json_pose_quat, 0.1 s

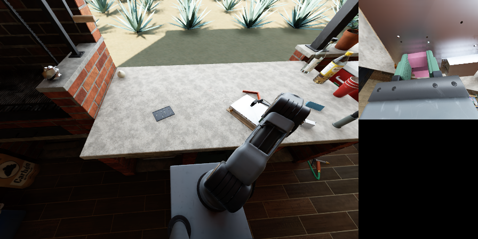R 443 -446 54, 0 1 -100, 53 -85 -1, 37. Base. Head -4 54. Camera 13 162 716, 59 -4 -81, -7 -100 0
{"arm": {"position": [0.443, -0.446, 0.054], "rotation": [0.004, -0.962, -0.274, -0.001], "gripper": 0.037}, "base": [0.000, 0.000, 0.000], "head": [-0.069, 0.943]}

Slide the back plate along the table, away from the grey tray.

{"arm": {"position": [0.444, -0.447, 0.054], "rotation": [0.004, -0.963, -0.270, -0.001], "gripper": 0.051}, "head": [-0.071, 0.943]}
